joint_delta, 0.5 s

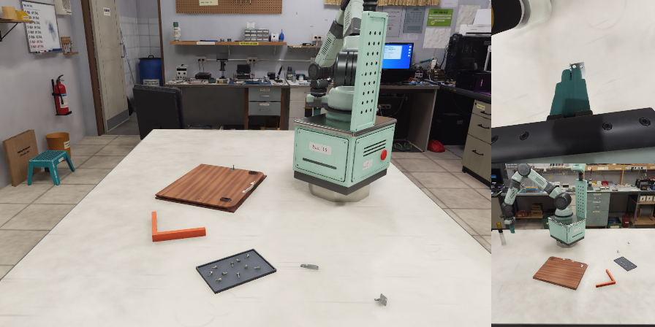R joints 61 47 24 110 -37 31 -133, 338 -339 117, 0 -1 -100, -85 -53 1, 0. Camera -596 1012 487, 67 -66 -33, -70 -72 1

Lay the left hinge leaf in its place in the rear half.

R454406588577513542475499
